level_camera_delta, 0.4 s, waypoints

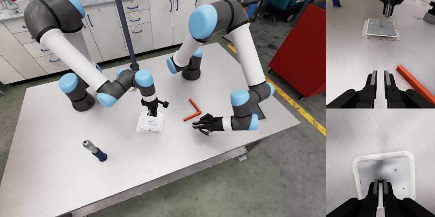R -76 731 488, 9 99 -4, -28 -1 -96, 6. L 165 753 414, -84 50 24, 20 -13 97, 12. Camera 829, -3 81 58, 100 4 0

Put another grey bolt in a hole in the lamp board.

R452525542500500501494 L553501523520488476500
